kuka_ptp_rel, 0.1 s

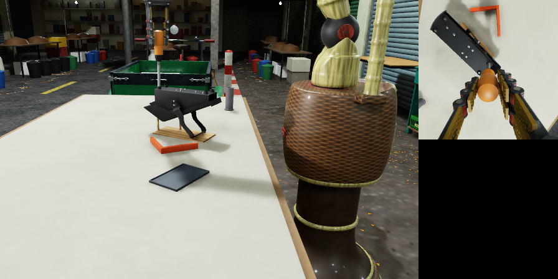R joints -1 20 15 78 0 66 67, 680 13 351, 1 -1 -100, 91 41 1, 36. Torso joints 215. Base. Camera 456 1288 400, 3 -95 -31, -100 -3 1

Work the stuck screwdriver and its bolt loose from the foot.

GRIP(20.4)
